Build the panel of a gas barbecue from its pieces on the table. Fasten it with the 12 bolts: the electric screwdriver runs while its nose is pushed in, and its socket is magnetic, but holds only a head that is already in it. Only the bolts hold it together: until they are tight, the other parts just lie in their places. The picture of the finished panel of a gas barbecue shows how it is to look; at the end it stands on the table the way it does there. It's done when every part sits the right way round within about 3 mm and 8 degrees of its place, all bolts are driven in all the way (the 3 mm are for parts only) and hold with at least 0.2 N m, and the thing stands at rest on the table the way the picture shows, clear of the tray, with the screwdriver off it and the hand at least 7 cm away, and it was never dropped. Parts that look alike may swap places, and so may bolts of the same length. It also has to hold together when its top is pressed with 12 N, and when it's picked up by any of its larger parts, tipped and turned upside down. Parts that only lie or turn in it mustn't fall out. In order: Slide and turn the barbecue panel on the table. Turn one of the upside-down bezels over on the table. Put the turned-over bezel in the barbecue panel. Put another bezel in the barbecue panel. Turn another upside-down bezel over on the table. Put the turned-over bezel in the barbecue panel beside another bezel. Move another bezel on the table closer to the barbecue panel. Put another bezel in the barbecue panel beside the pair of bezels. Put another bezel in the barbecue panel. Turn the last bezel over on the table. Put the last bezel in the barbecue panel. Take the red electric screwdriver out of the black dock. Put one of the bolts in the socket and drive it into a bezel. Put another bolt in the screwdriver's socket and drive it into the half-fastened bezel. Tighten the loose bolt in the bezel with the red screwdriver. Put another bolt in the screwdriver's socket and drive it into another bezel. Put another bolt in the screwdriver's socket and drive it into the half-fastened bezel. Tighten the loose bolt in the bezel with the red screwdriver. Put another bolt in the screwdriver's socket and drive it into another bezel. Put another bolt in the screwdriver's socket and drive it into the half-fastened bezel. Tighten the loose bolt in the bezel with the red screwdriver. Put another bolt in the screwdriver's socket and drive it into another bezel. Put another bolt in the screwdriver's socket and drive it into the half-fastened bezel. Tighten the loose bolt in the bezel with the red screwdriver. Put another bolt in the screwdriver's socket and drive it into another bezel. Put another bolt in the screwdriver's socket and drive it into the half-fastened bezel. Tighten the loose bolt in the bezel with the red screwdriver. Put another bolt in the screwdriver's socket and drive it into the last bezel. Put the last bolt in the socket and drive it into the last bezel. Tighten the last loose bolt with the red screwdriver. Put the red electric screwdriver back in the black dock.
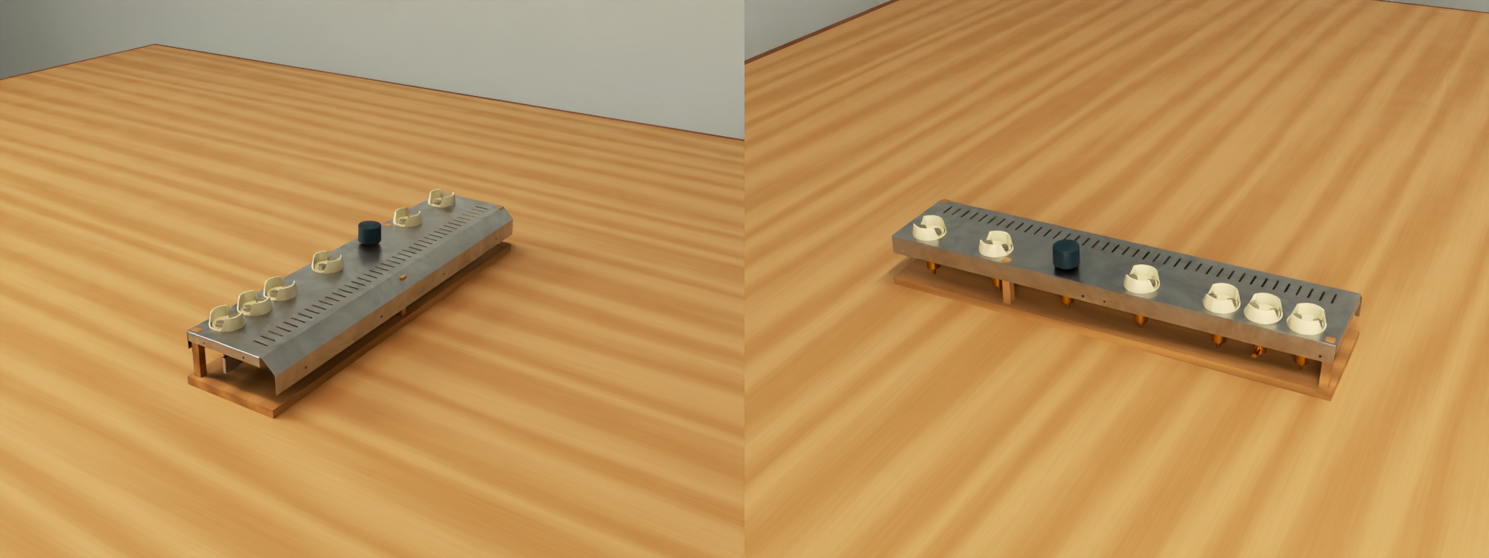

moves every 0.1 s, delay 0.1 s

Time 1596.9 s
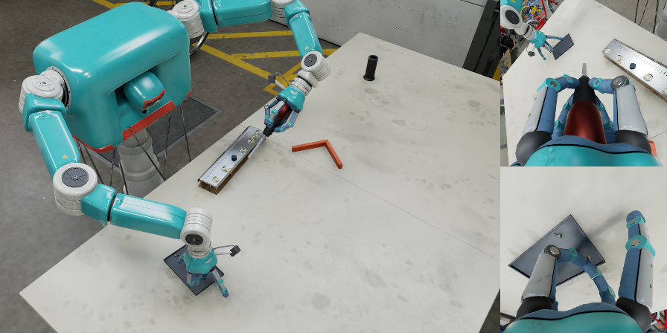C544 R473767418500600500438500421000t500495609i577500621m500506610r418500619e404696432 L520717516442562447426487566022t500519621i517500622m500483621r482500621e530667611

Rr504500502 Lt499478487i470507479m496528480r533506476
Ri499500500r503500501 Lt499478487i470507479m496528480r533506476
Lt499478487i470507479m496528480r533506476
Rr502500501 Lt499478487i470507479m496528480r533506476
Lt499478487i470507479m496528480r533506476
Rt500506495 Lt499478487i470507479m496528480r533506476
Rm500489490 Lt499478487i470507479m496528480r533506476
Lt499478487i470507479m496528480r533506476
Lt499478487i470507479m496528480r533506476
Lt499478487i470507479m496528480r533506476
Lt499478487i470507479m496528480r533506476
Lt499478487i470507479m496528480r533506476
Lt499478487i470507479m496528480r533506476
Lt499478487i470507479m496528480r533506476
Lt499478487i470507479m496528480r533506476
Lt499478487i470507479m496528480r533506476
Lt499478487i470507479m496528480r533506476
Lt499478487i470507479m496528480r533506476
Lt499478487i470507479m496528480r533506476
Lt499478487i470507479m496528480r533506476
Lt499478487i470507479m496528480r533506476
Lt499478487i470507479m496528480r533506476
Lt499478487i470507479m496528480r533506476
Lt499478487i470507479m496528480r533506476
Lt499478487i470507479m496528480r533506477
Lt499478487i470507479m496528480r533506477
Lt499478487i470507479m496528480r533506476
Lt499477487i470507479m496528480r534506476
Lt499477487i470507479m496528480r534506476
Lt499478487i470507479m496528480r533506476
Lt499478487i470507479m496528480r533506476
